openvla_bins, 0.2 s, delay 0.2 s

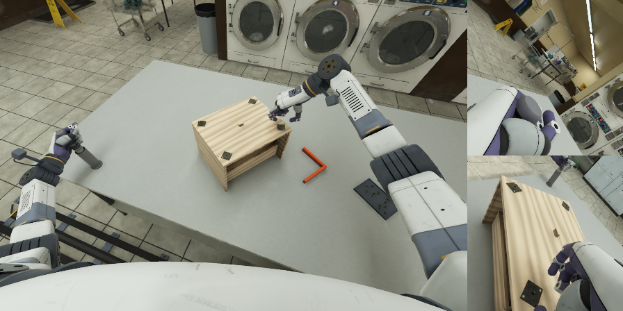R 179 -124 694, -1 58 82, -100 -6 2, 27, tips 16 18 107, 16 76 107, 6 43 74, -10 41 66, -22 39 60. L -569 -105 721, 68 -61 42, 74 55 -39, 0, tips 34 -62 103, 20 -38 69, 5 -37 70, -9 -33 66, -22 -33 65. Base. Camera 713, 0 -58 -81

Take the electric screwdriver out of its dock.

128 128 128 128 128 128 70 128 128 128 128 128 128 128 128 128 128 128 128 128 128 128 128 115 110 128 128 128 0 128 127 127 128 128 127 128 128 127 128 127 127 128 128 128 128 128 128
